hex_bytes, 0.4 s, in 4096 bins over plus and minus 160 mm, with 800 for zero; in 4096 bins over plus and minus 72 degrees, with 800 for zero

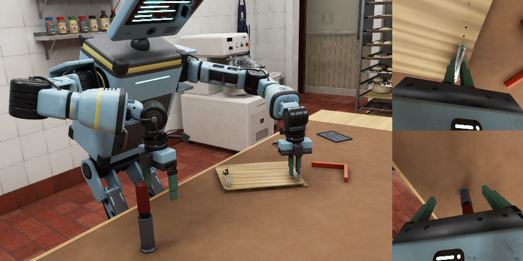R -126 441 935, 0 100 0, 66 0 -76, 110. L 329 556 1263, 0 100 0, 100 -1 5, 13. Base. Camera 1352, -2 29 96, 100 6 0

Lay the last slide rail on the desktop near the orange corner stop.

80080080080080080000E80180384A800800800FFF800800800
